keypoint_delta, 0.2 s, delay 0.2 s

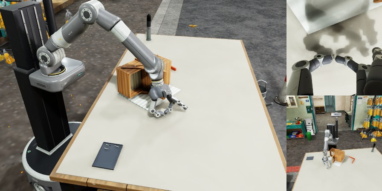R 110 842 1100, 21 97 -15, 90 -13 42, 7, tips 0 -17 158, 30 116 164, 0 13 161, -30 116 164. Base. Camera 855, 0 55 84, 100 0 0

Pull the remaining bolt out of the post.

R500497500504499502496500498t500501500i500508494m500500500r500508493 B500500500
